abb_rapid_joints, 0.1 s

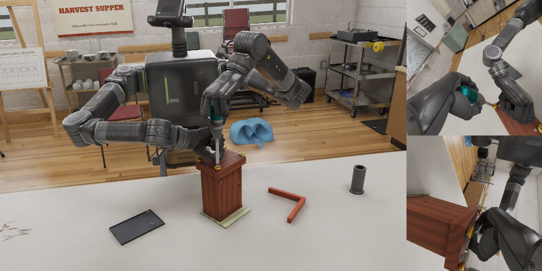R joints 79 26 -76 88 130 -55 -134, 475 86 202, 37 78 -50, -91 42 -1, 0, tips 17 37 106, 18 57 108, 6 44 74, -10 40 66, -21 39 59. L joints 89 25 -48 87 83 -90 -3, 530 57 341, 3 -4 -100, -50 86 -4, 28, tips 15 -27 124, 23 -69 125, 6 -70 125, -11 -42 56, -22 -42 51. Torso joints 246. Base. Camera 1331 -71 654, -91 10 -40, 13 99 -5
T_ROB_R: MoveAbsJ [79.0,26.3,-75.6,87.7,130.5,-55.2,-134.0], vmax, fine, tool0;
T_ROB_R: g_MoveTo 0.0;
T_ROB_R: Set_thumb [17.5,37.4,106.3];
T_ROB_R: Set_index [18.5,57.0,107.5];
T_ROB_R: Set_middle [6.3,43.6,74.0];
T_ROB_R: Set_ring [-9.9,40.3,66.2];
T_ROB_R: Set_little [-21.0,38.9,59.5];
T_ROB_L: MoveAbsJ [88.7,25.1,-47.6,87.1,82.7,-89.8,-2.9], vmax, fine, tool0;
T_ROB_L: g_MoveTo 27.6;
T_ROB_L: Set_thumb [15.1,-26.7,124.1];
T_ROB_L: Set_index [22.8,-68.7,125.1];
T_ROB_L: Set_middle [6.3,-69.8,125.1];
T_ROB_L: Set_ring [-10.5,-42.5,56.2];
T_ROB_L: Set_little [-21.8,-41.5,51.0];
Set_torso [246.0];
Set_base [0.0,0.0,0.0];

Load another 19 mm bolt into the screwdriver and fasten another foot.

T_ROB_R: Set_thumb [17.5,37.7,106.0];
T_ROB_R: Set_index [18.5,56.2,107.3];
T_ROB_R: Set_middle [6.2,43.6,73.5];
T_ROB_R: Set_ring [-10.0,40.4,65.8];
T_ROB_R: Set_little [-21.2,39.4,59.0];
T_ROB_L: MoveAbsJ [88.7,25.3,-47.5,87.4,82.8,-89.9,-2.8], vmax, fine, tool0;
T_ROB_L: g_MoveTo 12.1;
T_ROB_L: Set_thumb [16.3,-41.7,120.2];
T_ROB_L: Set_index [21.7,-61.6,123.9];
T_ROB_L: Set_middle [6.1,-62.8,122.3];
T_ROB_L: Set_ring [-10.8,-42.7,55.9];
T_ROB_L: Set_little [-21.3,-41.2,51.7];
Set_base [0.0,-0.2,0.0];
